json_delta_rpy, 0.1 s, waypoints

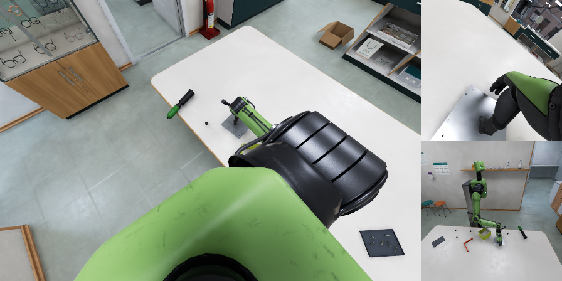R 387 -441 798, -3 10 -99, 21 -97 -11, 76, tips 15 2 124, 24 93 126, 6 92 125, -10 40 66. Base. Head -35 66. Camera 99 -34 1543, 33 -23 -91, -57 -82 0

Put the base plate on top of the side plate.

{"arm": {"position": {"x": -0.7, "y": 0.5, "z": -11.2}, "rotation": {"roll": 0.4, "pitch": -0.3, "yaw": 0.0}, "thumb": {"thumb_x": -0.9, "thumb_y": -0.6, "thumb_z": 0.0}, "index": {"index_x": 0.0, "index_y": -0.2, "index_z": -0.9}, "middle": {"middle_x": -0.1, "middle_y": -0.8, "middle_z": 0.0}, "ring": {"ring_x": 0.0, "ring_y": 0.1, "ring_z": 0.1}}, "base": {"forward": 0.2, "left": 0.0, "turn_left": 0.0}, "head": {"pan": -1.0, "tilt": -0.1}}
